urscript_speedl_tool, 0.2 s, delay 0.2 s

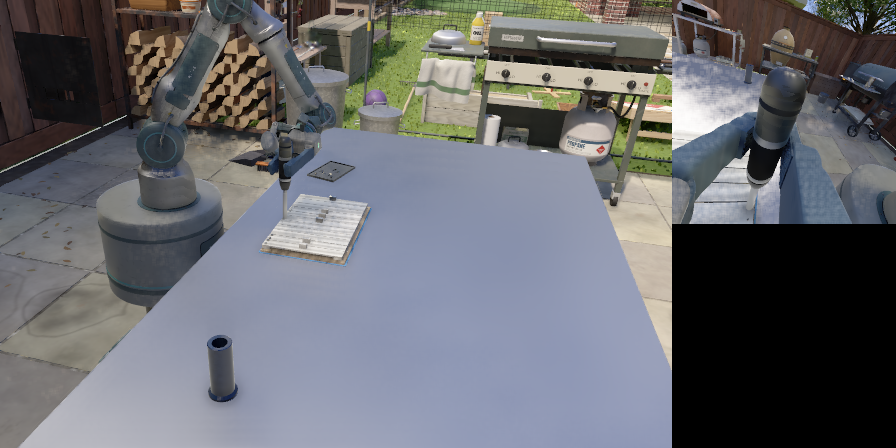R -132 503 1279, -40 26 -88, -91 0 42, 26. Base. Camera 668, 2 45 89, 100 -4 0

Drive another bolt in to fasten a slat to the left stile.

speedl(in_tool([0.020, -0.004, -0.007, 0.00, 0.00, 0.00]), a=5)
rq_move(255)
set_base([0.000, 0.000, 0.00])
